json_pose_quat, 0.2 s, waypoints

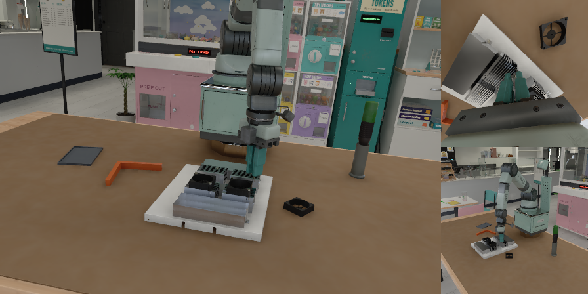R 377 94 86, 0 0 -100, 61 79 0, 11. Camera 1210 152 428, -93 -17 -33, -20 98 7
{"arm": {"position": [0.377, 0.094, 0.086], "rotation": [0.000, 0.324, 0.946, 0.000], "gripper": 0.011}}

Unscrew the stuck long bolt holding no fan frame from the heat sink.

{"arm": {"rotation": [0.000, 0.526, 0.851, 0.000]}}
